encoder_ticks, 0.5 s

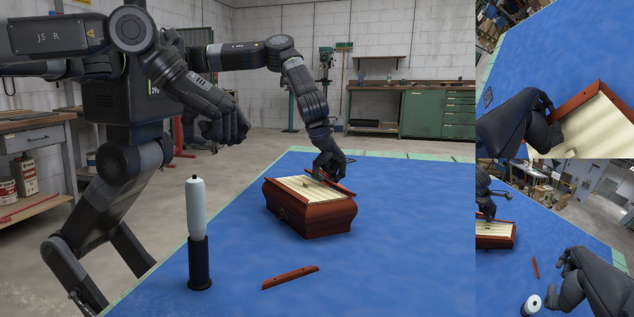R joints 101 92 -95 122 92 -55 25, 389 -337 275, -5 26 -96, 99 17 0, 20, tips 17 22 107, 17 71 108, 6 43 74, -10 40 66, -21 39 60. L joints 97 13 -123 79 82 -71 111, 523 89 95, -25 -12 -96, -70 -66 27, 8, tips 17 -30 107, 18 -62 108, 6 -45 63, -10 -42 56, -22 -42 52. Torso joints 316. Base. Camera 639 -885 401, -35 91 -24, 93 36 -1
3201,3094,969,3434,3091,1421,2336,20,17,22,107,17,71,108,6,43,74,-10,40,66,-21,39,60,3154,2194,648,2944,2981,1244,3307,8,17,-30,107,18,-62,108,6,-45,63,-10,-42,56,-22,-42,52,316,0,0,2048

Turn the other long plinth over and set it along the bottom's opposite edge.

3201,3094,969,3434,3091,1421,2336,21,17,22,107,17,71,108,6,43,73,-10,40,66,-21,39,59,3153,2194,646,2947,2976,1245,3319,0,16,-32,105,19,-56,105,6,-45,63,-10,-43,56,-21,-41,52,316,0,0,2048
